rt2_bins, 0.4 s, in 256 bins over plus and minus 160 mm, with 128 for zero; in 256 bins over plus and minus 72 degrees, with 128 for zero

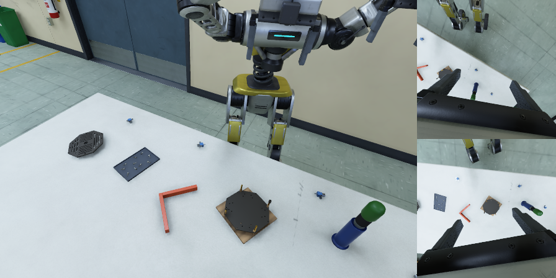R 454 -103 461, 1 0 -100, 11 99 0, 110. L 334 228 478, 0 0 -100, 10 99 0, 110. Base. Camera 962 -237 658, -73 -2 -68, -6 100 4

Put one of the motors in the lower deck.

0 127 122 128 128 128 127 0 131 123 128 128 128 126 0 186 121 105
